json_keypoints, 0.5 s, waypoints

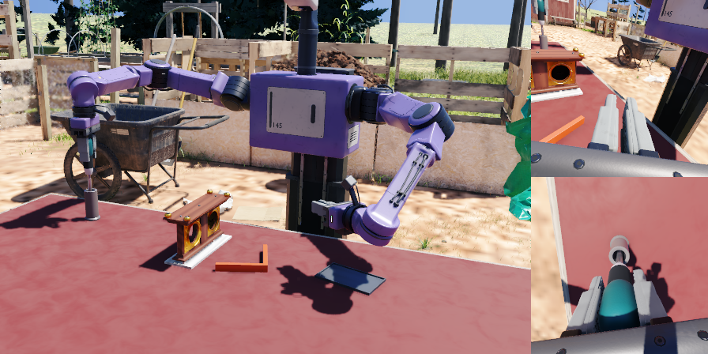R 491 -528 204, -1 0 -100, 94 33 -1, 35. L 456 217 161, -51 -85 -10, -86 51 0, 11. Base. Camera 1642 650 593, -86 -43 -27, -45 89 2
{"right": {"points": [492.3, -527.6, 324.3, 465.5, -536.8, 204.5, 517.0, -518.6, 204.1]}, "left": {"points": [517.1, 319.0, 173.4, 442.7, 224.4, 161.4, 469.0, 208.6, 161.4]}, "base": [0.0, 0.0, 0.000]}

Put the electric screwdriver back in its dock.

{"right": {"points": [490.5, -527.0, 269.7, 468.7, -534.6, 149.8, 510.9, -519.7, 149.5]}, "left": {"points": [516.8, 319.4, 173.3, 442.4, 224.8, 161.5, 468.8, 209.0, 161.5]}}
